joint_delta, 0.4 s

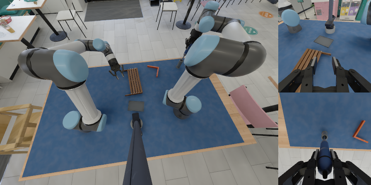R joints -29 2 98 101 90 -32, 565 -547 275, 0 0 -100, -5 100 0, 30. L joints 11 22 96 64 61 14, 399 97 170, -78 -33 -53, -34 94 -9, 40. Camera -99 -8 843, 43 -6 -90, -13 -99 0

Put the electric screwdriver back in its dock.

R502519573594503502470
